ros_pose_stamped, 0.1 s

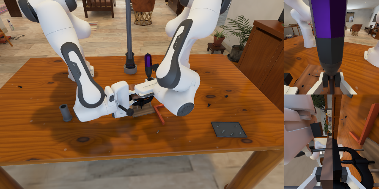R 470 16 133, -40 92 0, 0 0 -100, 34. L 435 94 205, -92 -37 -14, -38 93 2, 12. Camera 1118 3 669, -78 6 -63, 7 100 1
right_pose: {position: {x: 0.4703, y: 0.0156, z: 0.1328}, orientation: {x: -0.692, y: -0.146, z: 0.144, w: 0.692}}
right_gripper: {position: 0.0337}
left_pose: {position: {x: 0.4347, y: 0.0941, z: 0.2050}, orientation: {x: 0.153, y: -0.739, z: 0.117, w: 0.645}}
left_gripper: {position: 0.0117}

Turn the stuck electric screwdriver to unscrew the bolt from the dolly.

right_pose: {position: {x: 0.4700, y: 0.0163, z: 0.1341}, orientation: {x: -0.691, y: -0.145, z: 0.146, w: 0.693}}
right_gripper: {position: 0.0000}
left_pose: {position: {x: 0.4353, y: 0.0934, z: 0.2050}, orientation: {x: 0.153, y: -0.740, z: 0.117, w: 0.645}}
left_gripper: {position: 0.0000}
